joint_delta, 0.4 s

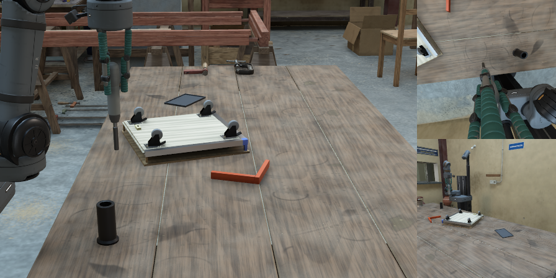R joints -8 -49 6 80 -38 116 -19, 372 268 290, -1 0 -100, 61 -79 -1, 34. Torso joints 632. Base. Camera 617 -1136 649, -2 94 -33, 100 2 -1

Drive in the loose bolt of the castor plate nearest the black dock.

R500500499499497503501485 B497619500
